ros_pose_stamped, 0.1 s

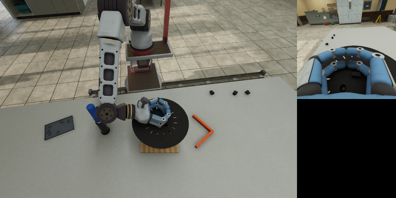R 934 56 184, -1 97 -25, 100 0 -3, 0, tips 18 -8 130, 18 7 129, -18 9 130, -18 -9 130. Base. Camera 1235 -56 672, -62 6 -78, 13 99 -3
pose: {position: {x: 0.9336, y: 0.0559, z: 0.1836}, orientation: {x: -0.565, y: -0.553, z: -0.423, w: 0.443}}
gripper: {position: 0.0000}
thumb: {thumb_x: 0.0184, thumb_y: -0.0076, thumb_z: 0.1295}
index: {index_x: 0.0184, index_y: 0.0068, index_z: 0.1289}
middle: {middle_x: -0.0184, middle_y: 0.0088, middle_z: 0.1303}
ring: {ring_x: -0.0184, ring_y: -0.0088, ring_z: 0.1298}
base: {forward: 0.0000, left: 0.0000, turn_left: 0.000}

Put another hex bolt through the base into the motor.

pose: {position: {x: 0.9336, y: 0.0558, z: 0.1835}, orientation: {x: -0.565, y: -0.548, z: -0.422, w: 0.450}}
gripper: {position: 0.0004}
thumb: {thumb_x: 0.0184, thumb_y: -0.0067, thumb_z: 0.1293}
index: {index_x: 0.0184, index_y: 0.0069, index_z: 0.1287}
middle: {middle_x: -0.0184, middle_y: 0.0052, middle_z: 0.1288}
ring: {ring_x: -0.0184, ring_y: -0.0057, ring_z: 0.1283}
